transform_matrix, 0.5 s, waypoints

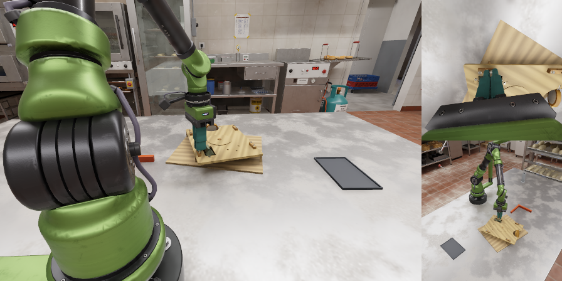R 342 -104 57, -1 -1 -100, 92 40 -1, 6. Camera -174 -122 314, 90 -2 -43, -3 -100 -1
matrix: -0.395 0.918 -0.006 0.342 0.918 0.395 -0.008 -0.104 -0.005 -0.009 -1.000 0.057; gripper: 0.006

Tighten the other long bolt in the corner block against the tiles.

matrix: 0.177 0.984 -0.008 0.339 0.984 -0.177 -0.005 -0.104 -0.007 -0.007 -1.000 0.057; gripper: 0.011
